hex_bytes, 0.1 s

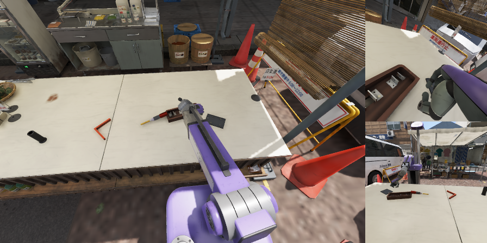R 99 813 670, -3 98 18, 88 -6 48, 0, tips 17 35 104, 19 61 104, 6 36 87, -9 31 78, -18 32 70. Base. Head -5 54. Camera 1653, 0 81 59, 100 0 0

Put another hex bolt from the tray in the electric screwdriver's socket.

7C190984080D79398CFE880F86B7CB81C7A77BD8007F37FF80080080080D7F37F3800800800800800
